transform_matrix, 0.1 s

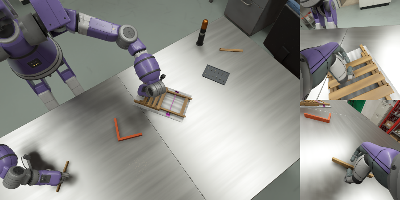R 514 -164 19, -17 16 -97, 70 72 -1, 16, tips 17 25 106, 17 68 108, 6 43 74, -10 40 66. L 384 443 27, -2 30 -95, 81 56 16, 5, tips 17 -33 106, 18 -61 107, 7 -45 63, -10 -43 56. Base. Camera 896 149 1100, -39 23 -89, 55 83 -3
right matrix: -0.695 0.698 -0.173 0.514 0.679 0.716 0.162 -0.164 0.237 -0.005 -0.971 0.019; gripper: 0.016; thumb: 0.017 0.025 0.106; index: 0.017 0.068 0.108; middle: 0.006 0.043 0.074; ring: -0.010 0.040 0.066
left matrix: -0.582 0.813 -0.019 0.384 0.772 0.560 0.303 0.443 0.256 0.162 -0.953 0.027; gripper: 0.005; thumb: 0.017 -0.033 0.106; index: 0.018 -0.061 0.107; middle: 0.007 -0.045 0.063; ring: -0.010 -0.043 0.056
base: 0.000 0.000 0.000

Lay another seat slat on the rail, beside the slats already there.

right matrix: -0.694 0.699 -0.173 0.514 0.680 0.715 0.162 -0.164 0.237 -0.005 -0.972 0.019; thumb: 0.018 0.026 0.107; index: 0.018 0.069 0.108; middle: 0.006 0.044 0.073
left matrix: -0.582 0.813 -0.019 0.384 0.771 0.560 0.302 0.443 0.256 0.162 -0.953 0.027; gripper: 0.000; thumb: 0.017 -0.037 0.104; index: 0.018 -0.057 0.106; middle: 0.006 -0.045 0.063
